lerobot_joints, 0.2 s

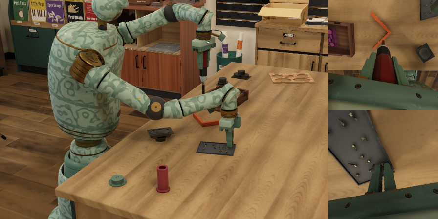R joints 69 8 -30 52 70 -123 78, 662 -202 18, 5 -1 -100, 32 95 0, 6. L joints 126 11 -99 75 150 -112 65, 544 30 277, 0 0 -100, -57 -82 0, 31. Torso joints 228. Base. Camera 631 -1896 855, -13 92 -38, 99 12 -3
{"right_j1.pos": 69.2, "right_j2.pos": 8.1, "right_j3.pos": -29.6, "right_j4.pos": 51.9, "right_j5.pos": 69.8, "right_j6.pos": -122.7, "right_j7.pos": 78.4, "right_grip.pos": 5, "left_j1.pos": 126.1, "left_j2.pos": 11.1, "left_j3.pos": -98.8, "left_j4.pos": 75.2, "left_j5.pos": 149.9, "left_j6.pos": -112.4, "left_j7.pos": 65.0, "left_grip.pos": 29, "t1.pos": 228.4, "forward.pos": 0.0, "left.pos": 0.0, "turn_left.pos": 0.0}

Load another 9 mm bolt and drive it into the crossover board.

{"right_j1.pos": 69.0, "right_j2.pos": 8.0, "right_j3.pos": -29.8, "right_j4.pos": 51.6, "right_j5.pos": 69.4, "right_j6.pos": -121.8, "right_j7.pos": 78.0, "right_grip.pos": 7, "left_j1.pos": 126.2, "left_j2.pos": 11.0, "left_j3.pos": -98.8, "left_j4.pos": 75.2, "left_j5.pos": 150.0, "left_j6.pos": -112.6, "left_j7.pos": 65.0, "left_grip.pos": 16, "t1.pos": 228.4, "forward.pos": 0.0, "left.pos": 0.0, "turn_left.pos": 0.0}
